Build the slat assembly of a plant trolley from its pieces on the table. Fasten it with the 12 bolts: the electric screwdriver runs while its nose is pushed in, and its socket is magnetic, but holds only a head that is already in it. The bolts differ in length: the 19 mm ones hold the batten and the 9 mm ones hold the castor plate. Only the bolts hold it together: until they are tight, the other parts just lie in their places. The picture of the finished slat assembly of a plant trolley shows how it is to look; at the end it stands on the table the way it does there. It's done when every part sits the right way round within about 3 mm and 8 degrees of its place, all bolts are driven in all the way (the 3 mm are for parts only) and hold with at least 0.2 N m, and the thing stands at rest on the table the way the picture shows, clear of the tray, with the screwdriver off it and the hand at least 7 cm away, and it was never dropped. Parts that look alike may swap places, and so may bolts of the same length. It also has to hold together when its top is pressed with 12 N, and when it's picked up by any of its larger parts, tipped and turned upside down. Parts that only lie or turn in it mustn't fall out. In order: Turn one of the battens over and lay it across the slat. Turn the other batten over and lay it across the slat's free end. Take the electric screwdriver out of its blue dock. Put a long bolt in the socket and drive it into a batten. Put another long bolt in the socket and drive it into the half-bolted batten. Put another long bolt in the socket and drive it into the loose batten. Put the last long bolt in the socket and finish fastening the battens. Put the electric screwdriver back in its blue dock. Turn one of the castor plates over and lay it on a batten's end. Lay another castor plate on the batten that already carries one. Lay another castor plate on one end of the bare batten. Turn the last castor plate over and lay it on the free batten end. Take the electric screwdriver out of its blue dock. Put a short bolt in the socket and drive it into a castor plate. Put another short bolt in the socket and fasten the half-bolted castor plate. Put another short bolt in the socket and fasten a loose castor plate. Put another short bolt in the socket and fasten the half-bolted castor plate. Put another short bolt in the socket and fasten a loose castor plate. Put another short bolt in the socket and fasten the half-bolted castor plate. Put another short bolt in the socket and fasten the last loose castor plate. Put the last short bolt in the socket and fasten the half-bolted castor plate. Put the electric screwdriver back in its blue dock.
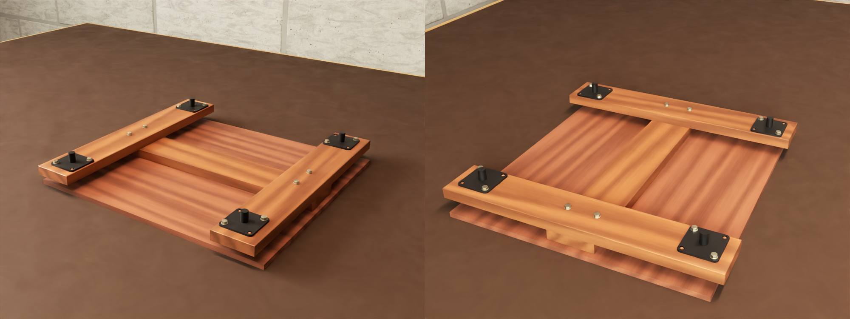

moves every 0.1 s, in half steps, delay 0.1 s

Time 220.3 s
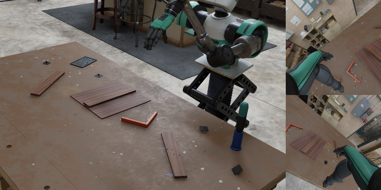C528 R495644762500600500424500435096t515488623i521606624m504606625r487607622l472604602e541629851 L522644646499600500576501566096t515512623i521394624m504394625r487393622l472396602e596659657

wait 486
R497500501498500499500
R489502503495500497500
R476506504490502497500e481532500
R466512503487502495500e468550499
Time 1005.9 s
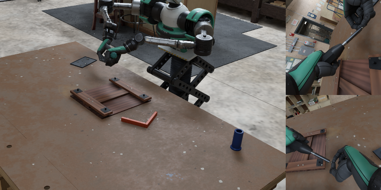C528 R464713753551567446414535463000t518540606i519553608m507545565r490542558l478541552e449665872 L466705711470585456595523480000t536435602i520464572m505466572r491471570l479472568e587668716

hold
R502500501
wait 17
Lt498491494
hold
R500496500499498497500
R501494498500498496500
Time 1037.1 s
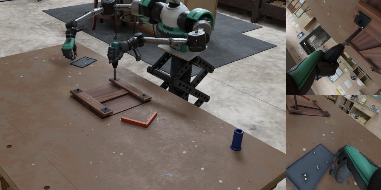C528 R406734803523597495472501404000t517536606i518558608m507543574r490540566l478539560e452672893 L470693711478510403595478476000t537435602i520464572m505466572r491471570l479472568e578664718

hold
hold
hold
hold
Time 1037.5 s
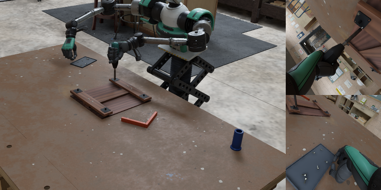C528 R406734803523597495472501404000t517536606i518558608m507543574r490540566l478539560e452672893 L470693711478510403595478476000t537435602i520464572m505466572r491471570l479472568e578664718

hold
hold
L502502501
L502506501
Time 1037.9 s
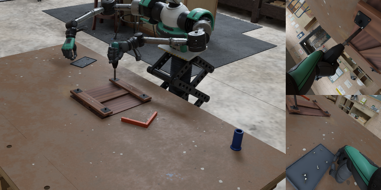C528 R406734803523597495472501404000t517536606i518558608m507543574r490540566l478539560e452672893 L470693711478510403595478476000t537435602i520464572m505466572r491471570l479472568e578664718

L502510501
L499510502
L500512500
L501510503
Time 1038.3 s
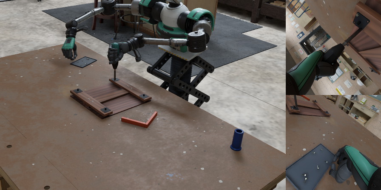C528 R406734803522597495472501404000t517536606i518558608m507543574r490540566l478539560e452672893 L470694711478510403595479476000t537435602i520464572m505466572r491471570l479472568e578665718

Ll498487477
L501508503
hold
hold
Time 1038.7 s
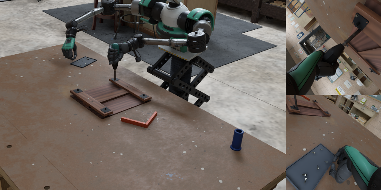C528 R406734803523597495472501404000t517536606i518558608m507543574r490540566l478539560e452672893 L470694711478510403595478476000t536435602i520464572m505466572r491471570l479473568e578665718

hold
L501508503i502492479e505550499
hold
L502510501
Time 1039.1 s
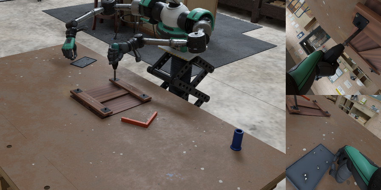C528 R406734803522597495472501404000t517536606i518558608m507543574r490540566l478539560e452673893 L470694711478510403595478476000t536435602i520464572m505466572r491471570l479473568e578669718

hold
L501508503
hold
L501510503
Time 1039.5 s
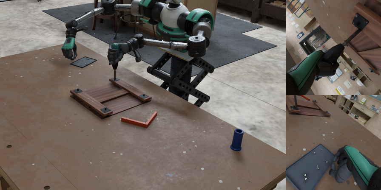C528 R406734803522597495472501404000t517536606i518558608m507543574r490540566l478539560e452673893 L470695711478510403595479476000t537435602i520464572m505466572r491471570l479473568e579671717

hold
L501510503
hold
hold
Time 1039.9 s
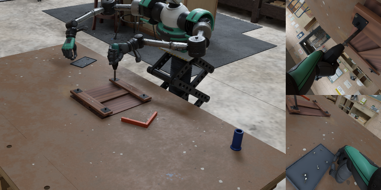C528 R406734803522597495472501404000t517536606i518558608m507543574r490540566l478539560e452673893 L470695711478510403595479476000t537435602i520464572m505466572r491471570l479473568e579671717

hold
L501510503
hold
hold
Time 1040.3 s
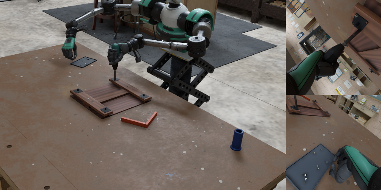C528 R406734803522597495472501404000t517536606i518558608m507543574r490540566l478539560e452673893 L470695711478510403595479476000t537435602i520464572m505466572r491471570l479473568e579672717

L501510503
Ll499487478
hold
L501510503i501492479
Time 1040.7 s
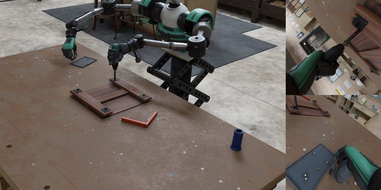C528 R406734803522597495472501404000t517536606i518558608m507543574r490540566l478539560e452673893 L470695711478510403595479476000t537435602i520464572m505466572r491471570l479473568e579672717

hold
hold
L501510503m500490481
hold
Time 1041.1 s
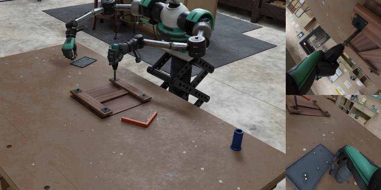C528 R406734803522597495472501404000t517536606i518558608m507543574r490540566l478539560e452673893 L470695711478510403595479476000t536435602i520464572m505466572r491471570l479472568e579672717

L501510503
hold
L501512503
R503500499
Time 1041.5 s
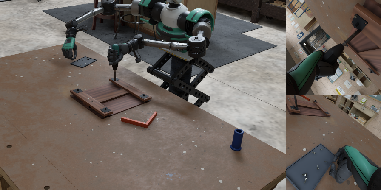C528 R406734803522597495472501404000t517536606i518558608m507543574r490540566l478539560e452673893 L470695711478510403595479476000t536435602i520464572m505466572r491471570l479472568e579672717

R512504496500496500500
R521508492500494500500 Ll498487478
R525508489500494500500
R525508489500496500500
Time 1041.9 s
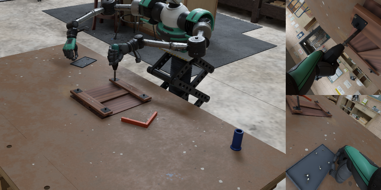C528 R409735802523597495474501403000t517536606i518558608m507543574r490540566l478539560e452673893 L470695711478511403595479476000t536435602i520464572m505466572r491471569l479473568e579672717

R516512493500496500500
R508516498
R503518499 Lm500490480
R503516499
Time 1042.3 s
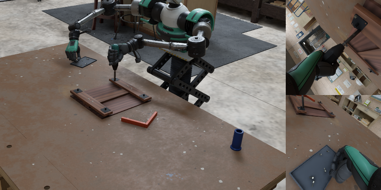C528 R412737801523597496477501403000t517536606i518558608m507543574r490540566l478539560e452674894 L470696711478511403595479476000t536435602i520464572m505466572r491471569l479473568e578672718

R500508500
hold
Rt500502499i500498499m500501498r500500499l501501499
Ri500497499m500500497r500500497l501500497
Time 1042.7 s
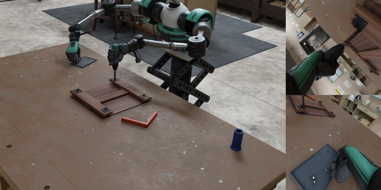C528 R413739801522597495477501403000t518537606i518558607m507543574r490540566l478539560e452674893 L470696711478510403595479476000t536435602i520464572m506466572r491471569l479473568e579672718

Rt500502499m500500497l501500497
Ri500498500m500500497r500500497
Rt500501500m500500497r500500497l500500498
Rm500500497l500500498
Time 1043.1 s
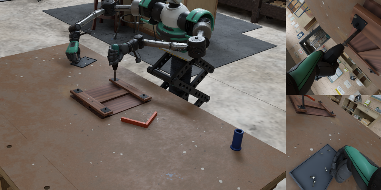C528 R413739801523597496477501403000t518539605i519555606m507543570r490540563l479539557e452675893 L470696711478511403595479476000t536435602i520464572m506466572r491471569l479473568e579672717

R500504500t500500501i500501501m500500497r499501498l500501498
Rt500501500i500499500m500501498
Rt500502500m500501498r500501498l500501499
Rr500501498l500501499
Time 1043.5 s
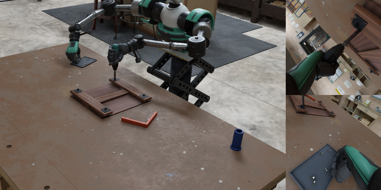C528 R413739801522597496477501403000t518539605i519554606m507543567r490541560l479540554e452675893 L470696711478510403595479476000t536435602i520464572m506466572r491471569l479473568e579672717

Ri500499500m500500499l500501498 Li502492479
Ri500498500m500500499 Ll499487478
Rr500501499 L499512502
Rt500502500
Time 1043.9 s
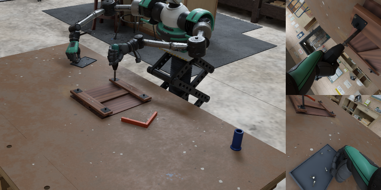C528 R413739801522597495477501403000t518540605i519554606m507544565r490542558l478541552e452675893 L470696711478510403595479476000t537435602i520464572m506466572r491471569l479473568e579672717

hold
R500506500
hold
hold
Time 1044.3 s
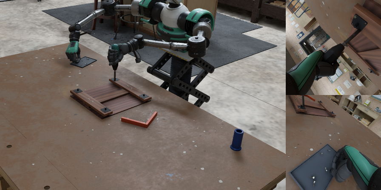C528 R413739801522597495477501403000t518540605i519554607m507544565r490543558l478541552e452675893 L470696711478511403595479476000t537435602i520464572m506466572r491471569l479472568e579672717

hold
hold
hold
Ll498487478
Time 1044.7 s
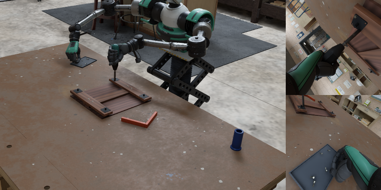C528 R413739801522597495477501403000t518540605i519554607m507544565r490543558l478541552e452675893 L470696711478511403595479476000t537435602i520464572m506466572r491471569l479472568e579672717

hold
Lm499490480
hold
hold
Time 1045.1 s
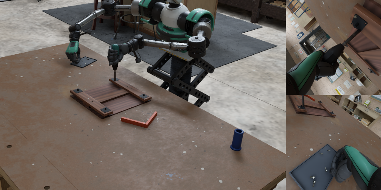C528 R413739801522597495477501403000t518540605i519554607m507544565r490543558l478541552e452675893 L470696711478511403595479476000t536435602i520464572m505466572r491471569l479473568e579672717

hold
hold
hold
Lm500490480
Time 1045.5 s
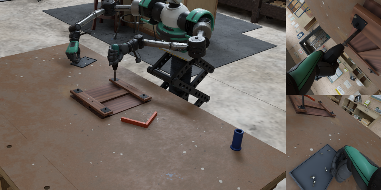C528 R413739801522597495477501403000t518540605i519554607m507544565r490543558l478541552e452675893 L470696711478511403595479476000t536435602i520464572m505466572r491471569l479473568e579672717

hold
hold
hold
Li501492479
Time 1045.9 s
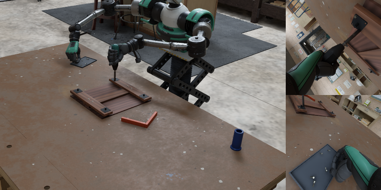C528 R413739801522597495477501403000t518540605i519554607m507544565r490543558l478541552e452675893 L470696711478511403595479476000t536435602i520464572m505466572r491471569l479473568e579672717

hold
hold
hold
hold
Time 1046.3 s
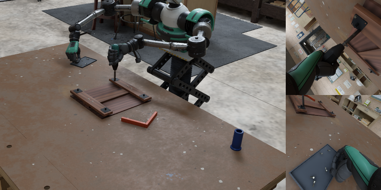C528 R413739801522597495477501403000t518540605i519554607m507544565r490543558l478541552e452675893 L470696711478511403595479476000t536435602i520464572m505466572r491471569l479473568e579672717

Ll499487478
hold
hold
hold
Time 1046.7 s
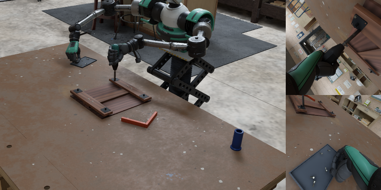C528 R413739801522597495477501403000t518540605i519554607m507544565r490543558l478541552e452675893 L470696711478511403595479476000t536435602i520464572m505466572r491471569l479473568e579672717

hold
hold
Lm500490480r500490477
R500500500 L500510500503500499500
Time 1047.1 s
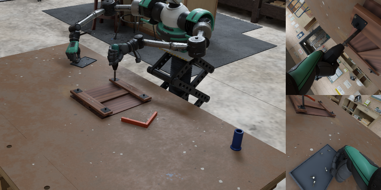C528 R413739801522597495477501403000t518540605i519554607m507544565r490543558l478541552e452675893 L470696711478511403595479476000t536435602i520464572m505466572r491471569l479472568e579672717

R499492502 L499508495505500499500
R499478502i500497499 L498506492508500498500r499490477
R500464500t500502499 L498504492508500498500l498487478
R500464500 L498506487510500499500
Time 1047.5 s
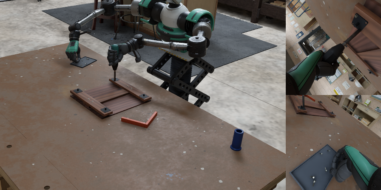C528 R413738801523597496477501403000t518540605i519554607m507544565r490543558l478541552e452674894 L470696710478513403595479475000t536435602i520464572m505466572r492471569l479472568e579672717

R500470500t500503499 L498510485514500499500
R498482499 L497510482517500499500
L497510482518502497500
R500500500i501497498 L499510483516500496500
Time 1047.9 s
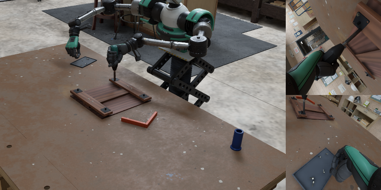C528 R413731801522597496477501403000t518540606i519553607m507544565r490543558l478541552e452672895 L469697707478524405594480473000t536435602i520464572m505466572r491471569l479473568e581671717

L499512486515500498500
L498512485517500499500
L497510482518500497500
L498508485515500498500
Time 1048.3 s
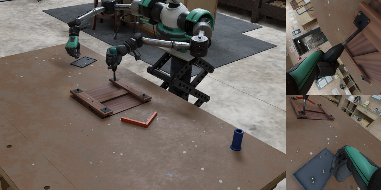C528 R413731801523597496477501403000t518541606i519553607m507544565r490543558l478541552e452672895 L469700703478535409594482471000t536435602i520464572m505466572r491471569l479473568e582671717

L497506486513500498500
L498502487513500498500
L498498487513500498500e503488499
L498490487513500498500
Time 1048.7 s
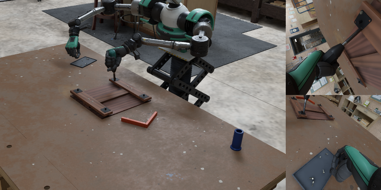C528 R412731801523597496477501403000t518541606i519553607m507544565r490543558l478541552e452672895 L468702700479544413594483469000t537435602i520464572m505466572r491471569l479473568e582670717

L500482488513500498500i502492479
L502488497510500499500
hold
hold
